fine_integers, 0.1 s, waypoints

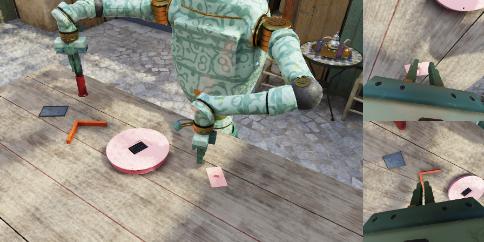R 437 -406 252, 0 0 -100, -61 79 0, 7. L 417 174 77, 1 -1 -100, -93 -36 -1, 26. Base. Camera 1130 576 836, -66 -45 -60, -57 82 1
43699,-40597,25196,-10051,29725,37,659,41741,17356,7727,-25907,17763,-256,2638,0,0,0

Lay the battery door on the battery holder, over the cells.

43640,-40557,25120,-10133,29734,10,829,40817,21539,6784,-26770,16365,-121,2638,2,53,0
